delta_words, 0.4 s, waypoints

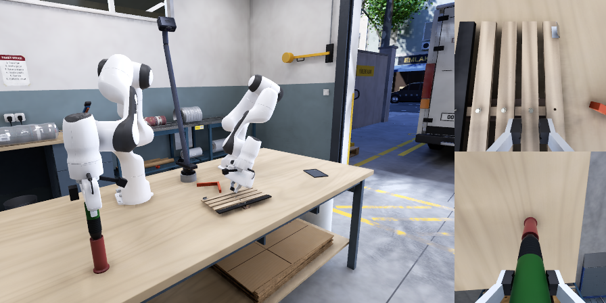R -420 346 736, -1 100 1, 55 1 -84, 37. L 20 501 1261, -41 87 -26, -54 -1 84, 20. Camera 1316, -1 23 97, 100 3 0

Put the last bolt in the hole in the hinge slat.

R near 1 tipnear 1 close 37 L right 61 up 36 away 26 tipaway 1 cw 1 tipright 6
